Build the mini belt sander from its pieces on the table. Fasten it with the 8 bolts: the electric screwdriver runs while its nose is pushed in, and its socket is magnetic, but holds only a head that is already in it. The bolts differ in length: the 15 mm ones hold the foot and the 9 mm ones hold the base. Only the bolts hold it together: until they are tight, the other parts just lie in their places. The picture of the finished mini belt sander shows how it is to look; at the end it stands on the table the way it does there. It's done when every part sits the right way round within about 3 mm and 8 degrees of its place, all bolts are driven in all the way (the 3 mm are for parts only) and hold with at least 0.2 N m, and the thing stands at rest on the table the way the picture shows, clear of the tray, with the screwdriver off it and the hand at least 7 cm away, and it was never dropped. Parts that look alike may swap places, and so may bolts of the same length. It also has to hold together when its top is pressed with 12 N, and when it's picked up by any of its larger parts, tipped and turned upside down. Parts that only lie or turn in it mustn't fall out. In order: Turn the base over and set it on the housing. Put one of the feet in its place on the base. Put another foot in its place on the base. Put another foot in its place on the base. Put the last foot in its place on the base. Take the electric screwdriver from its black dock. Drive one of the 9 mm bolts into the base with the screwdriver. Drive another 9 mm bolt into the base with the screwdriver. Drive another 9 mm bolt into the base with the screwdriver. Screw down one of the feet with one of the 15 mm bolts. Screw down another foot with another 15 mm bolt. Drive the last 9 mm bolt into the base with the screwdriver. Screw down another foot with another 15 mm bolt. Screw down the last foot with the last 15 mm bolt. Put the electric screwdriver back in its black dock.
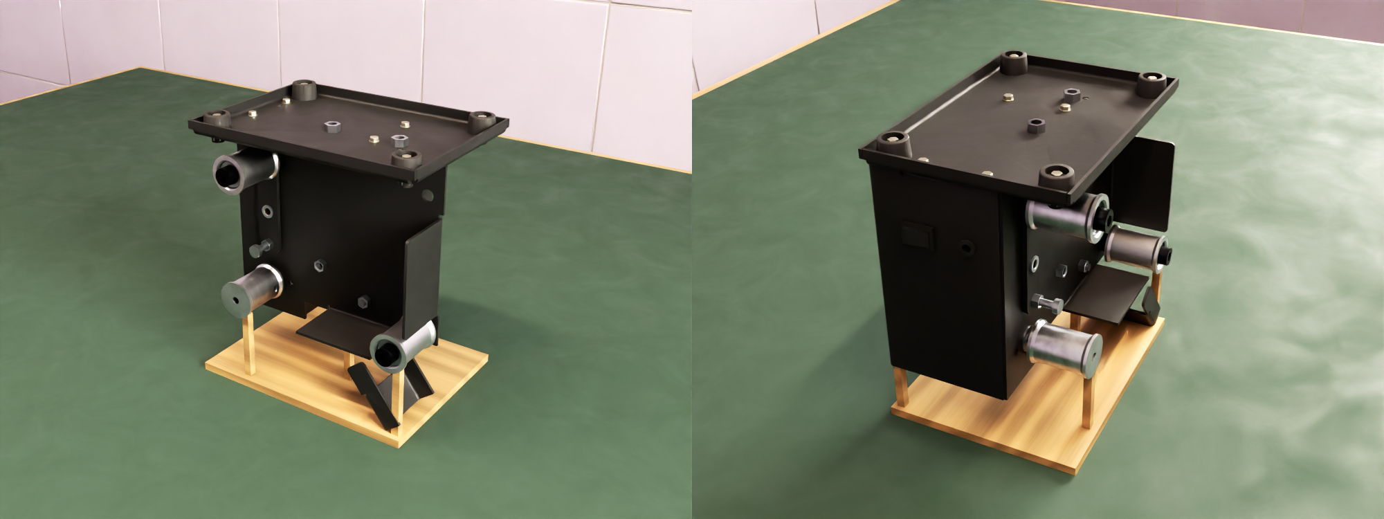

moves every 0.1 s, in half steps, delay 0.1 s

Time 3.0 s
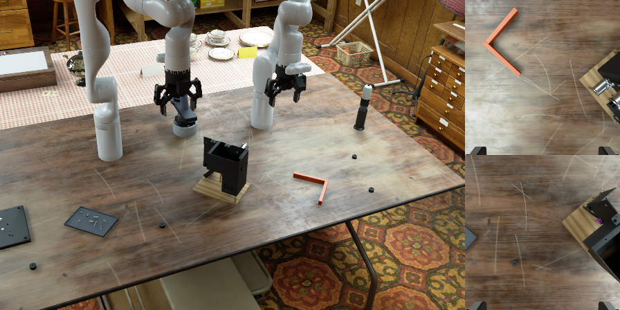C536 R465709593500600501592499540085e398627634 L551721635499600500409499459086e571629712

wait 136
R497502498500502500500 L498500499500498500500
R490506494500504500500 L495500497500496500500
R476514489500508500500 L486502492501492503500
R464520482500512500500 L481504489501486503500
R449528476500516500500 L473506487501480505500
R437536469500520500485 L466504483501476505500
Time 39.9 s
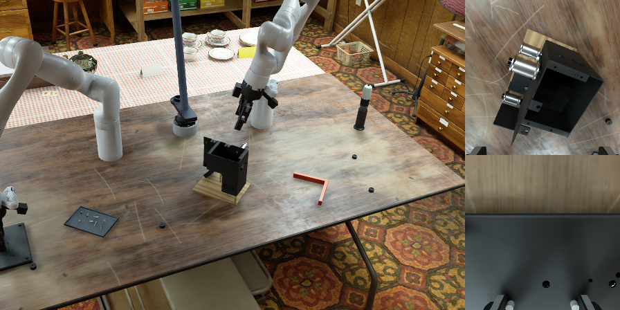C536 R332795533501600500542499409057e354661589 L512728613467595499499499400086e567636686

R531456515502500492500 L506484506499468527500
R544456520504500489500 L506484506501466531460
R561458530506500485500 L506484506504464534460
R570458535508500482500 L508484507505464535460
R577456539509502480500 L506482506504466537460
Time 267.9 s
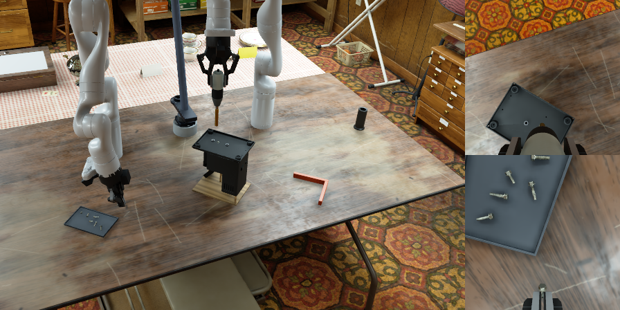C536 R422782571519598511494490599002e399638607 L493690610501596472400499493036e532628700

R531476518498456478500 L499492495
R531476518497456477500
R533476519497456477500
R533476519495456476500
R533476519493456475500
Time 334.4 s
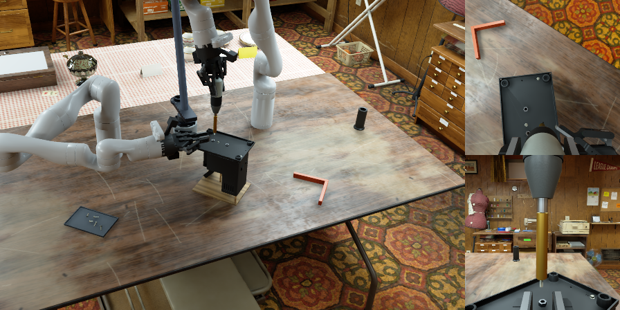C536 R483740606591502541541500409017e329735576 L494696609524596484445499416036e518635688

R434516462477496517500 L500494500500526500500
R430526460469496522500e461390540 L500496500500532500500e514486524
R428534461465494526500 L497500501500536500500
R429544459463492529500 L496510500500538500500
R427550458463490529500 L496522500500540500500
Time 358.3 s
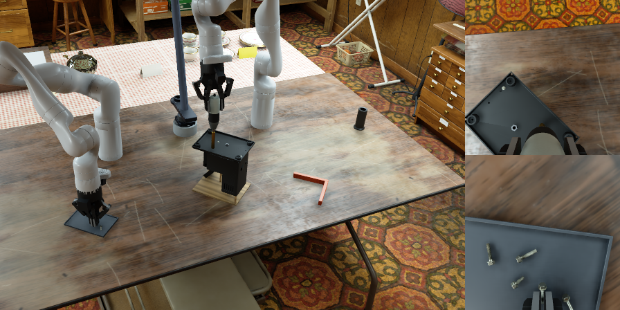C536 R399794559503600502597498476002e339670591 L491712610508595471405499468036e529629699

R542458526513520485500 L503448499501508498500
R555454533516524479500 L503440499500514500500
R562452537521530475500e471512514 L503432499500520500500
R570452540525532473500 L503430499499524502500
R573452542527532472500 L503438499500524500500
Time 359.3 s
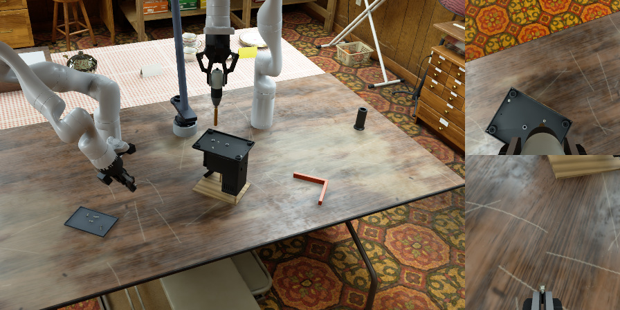C536 R432770578547584527568485428002e331675594 L493689609501595470400499494036e533628700

R576448544536528477500
R575452545539526476500
R575450545541524477500
R575448545542522478500
R576448544542520478500
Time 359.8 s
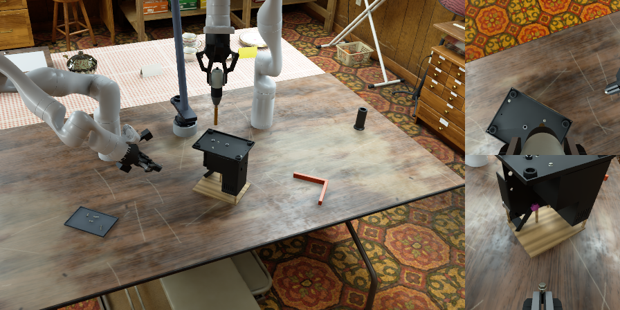C536 R451756590569562538547501412002e329683590 L492689609501595470400499493036e532628700

R574450547542518478500
R574454549544516479500
R574458549545514482500
R574464544544512484500
R571470541539510483500
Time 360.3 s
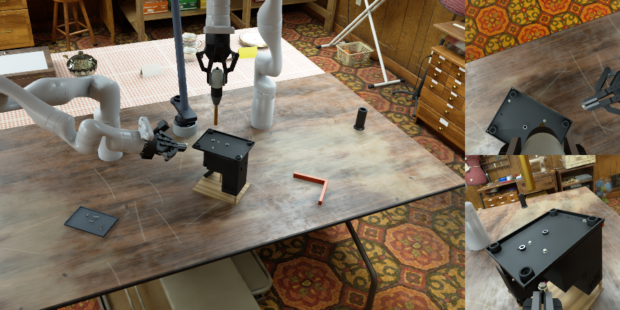C536 R471744602583533545537529412002e331698580 L492689609501595470400499493036e532628700

R565480535533510487500
R557488533527508490500
R549494528520504493500
R542500524515502495500
R531502518
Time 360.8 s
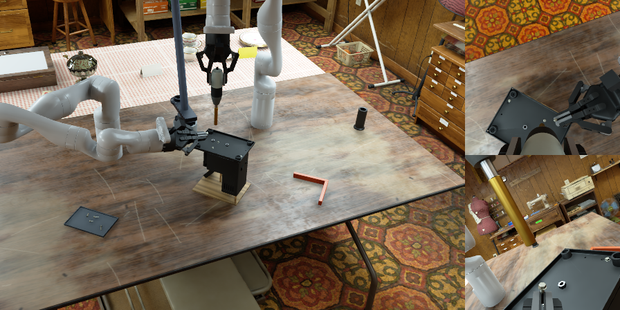C536 R486740610588514546535547419002e339715570 L492689609501595470400499493036e532628700

R520504514
R512502507500502500500
R509502505
hold
R502500501
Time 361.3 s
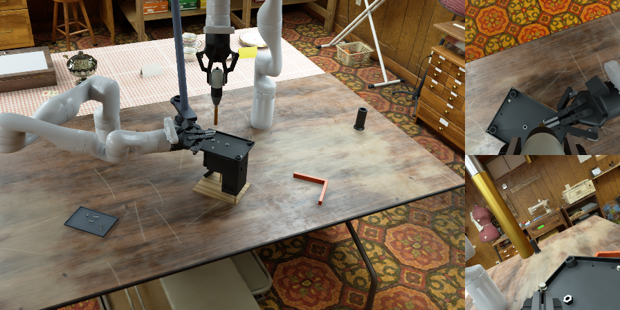C536 R491740612588512546535548420002e343717568 L492689609501595470400499493036e532628700

hold
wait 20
L502502501
L501508503
L500516504
L496520507
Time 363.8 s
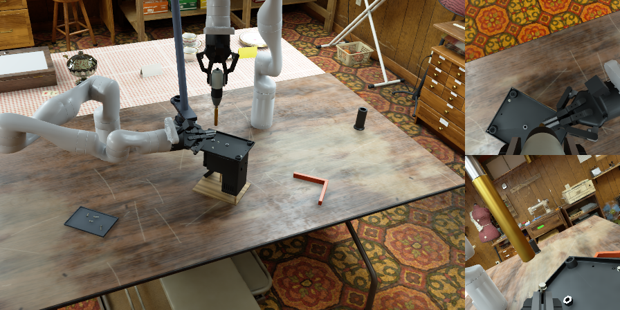C536 R491740612588512546535548420002e343717568 L493690610501595470400499493036e533628701

L497522505
L498520503
L502516501
L503510499
L503506499
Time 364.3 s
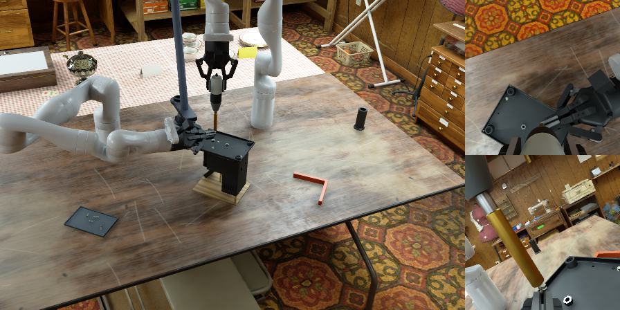C536 R491740612588512546535548420002e343717568 L492696610501595470400499493036e533627702

hold
R500498500498500499500 L500504500
R501498498497500498500 L501504498
R499496497488500493500
R500496496476500489500 L502504497
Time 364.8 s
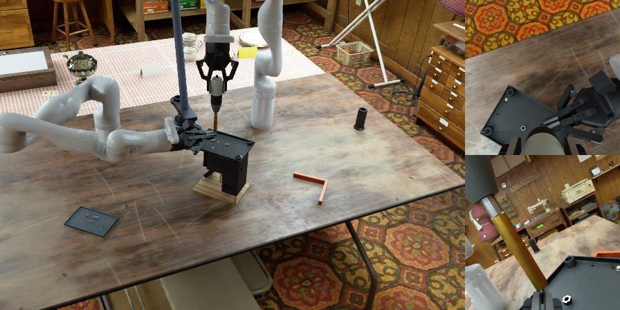C536 R491741612588512546535546419002e343717568 L492696610501595470400499494036e534627702

R500496496464500482500 L501504498
R503498495456500480507
R501500494457500478500
R501500494463500481500 L500504500
R500500496477500484500 L499502502500496500500
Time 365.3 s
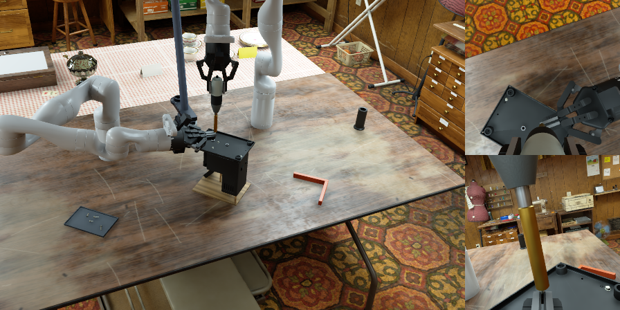C536 R491741611590513541540511409003e341721569 L492696610501595470400499494036e533628702

R501498498491500488500 L499500502500490500500
R501500498501500489500 L499502502500478500500
R503500499504500489500 L500502500501466498500
R502502501506500490500 L500504500501456498500
R502500501506502490500 L500504500500452500500
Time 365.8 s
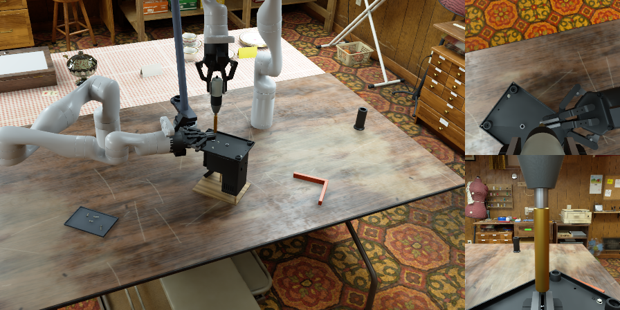C536 R492741610591506541541501409003e340734569 L493697610507595470403499475036e530629699

R500500500505502491500 L500504500500452500500e465510480
R502498501504500493500 L500504500502452501500
L499504502502452501500
L499504502500452500500
R500498500501500498500 L497502501500454500500
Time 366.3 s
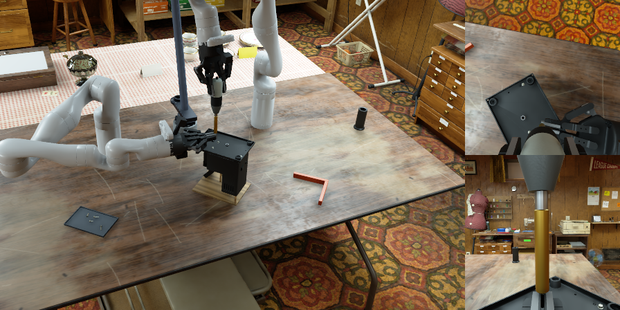C536 R492741611591500540540502409003e340741569 L494697610519595476424499436036e521632693

L498502499500456500500
L498502499501464503500
L498502499499476502500
L498502499499488502500
hold
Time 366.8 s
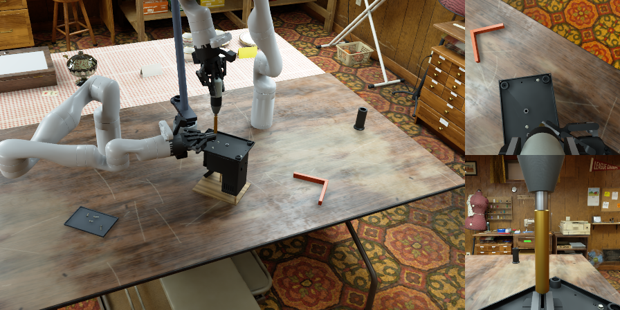C536 R492741610592499540540502409002e340742570 L494697610526595483447499415036e516635688

hold
hold
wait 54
R502498501498500499514
R502498501498500499511
hold
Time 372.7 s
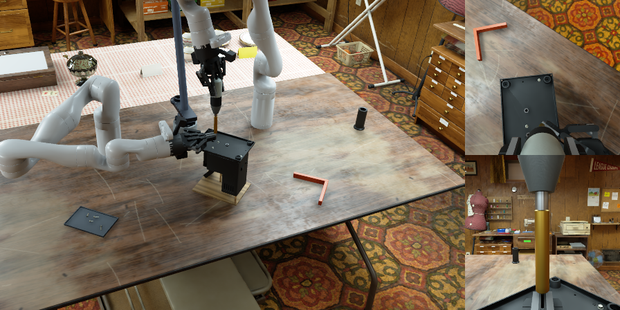C536 R492741611592499540540501408011e340742570 L494697610526595484448499415036e516636688

L500502500
hold
hold
R497502498
R491500495
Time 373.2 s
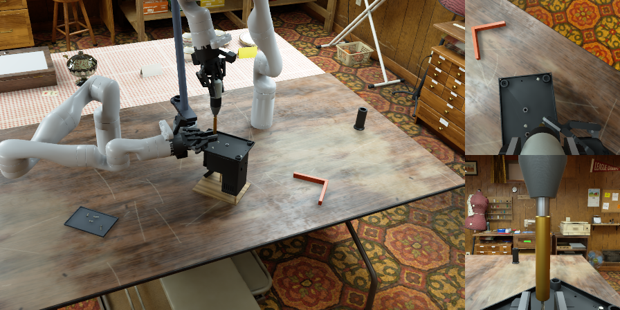C536 R492741611591499540540501409016e340742570 L494698610525595483448499415036e516635688

R484498491 L500496500
R475496488 L500494500
R464496482503500502500 L500492500
R456496477506500506500 L500490500500502500500
R454498476509500512491 L500490500500508500500
